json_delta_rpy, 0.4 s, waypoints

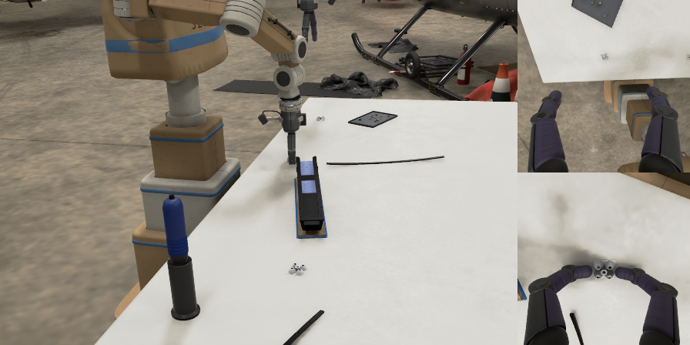R 382 -152 -2, 0 -1 -100, -23 97 -1, 30, tips 0 -24 130, 0 23 130. L 350 240 260, 0 0 -100, 0 -100 0, 126, tips 0 75 146, 0 -74 147. Base. Camera 761 -1589 558, -29 88 -37, 95 29 -6

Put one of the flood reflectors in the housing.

{"right": {"position": {"x": -0.4, "y": -0.5, "z": -3.2}, "rotation": {"roll": 0.2, "pitch": 0.3, "yaw": 0.4}, "grip": 0.19, "thumb": {"thumb_x": 0.0, "thumb_y": 3.2, "thumb_z": -0.9}, "index": {"index_x": 0.0, "index_y": -4.4, "index_z": -0.9}}, "left": {"position": {"x": 0.5, "y": -0.1, "z": -0.2}, "rotation": {"roll": 0.2, "pitch": 0.3, "yaw": 0.1}}, "base": {"forward": 0.1, "left": 0.5, "turn_left": 0.0}}
